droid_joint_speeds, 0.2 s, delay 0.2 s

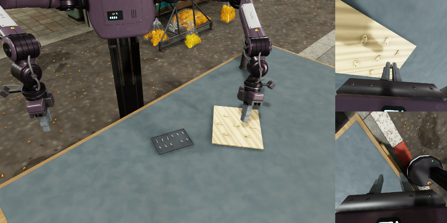R joints 110 54 -122 93 -74 11 37, 504 -330 156, 0 0 -100, -100 0 0, 44. L joints 90 66 -114 80 -46 12 17, 561 408 71, 29 -22 -93, 96 3 29, 6. Torso joints 715. Base. Camera 1271 -79 772, -75 18 -64, 24 97 -1

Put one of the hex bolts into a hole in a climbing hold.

[0.01, 0.01, 0.00, 0.01, -0.01, 0.00, 0.00, 0.60, -0.12, -0.40, -0.09, -1.04, -0.37, 0.76, 0.06, 1.00, -0.003, 0.000, 0.000, 0.00]
